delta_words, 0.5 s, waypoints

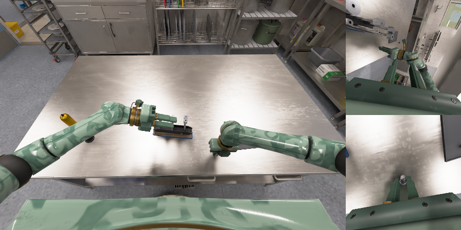R 215 648 228, 0 100 0, 100 0 0, 18. L -4 442 275, 96 29 0, 29 -96 1, 32. Base. Head 0 55. Camera 1431, 0 82 57, 100 0 0

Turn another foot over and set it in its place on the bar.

R tipaway 0 close 18 L right 11 up 9 near 23 tipaway 1 tipright 17 B500500500
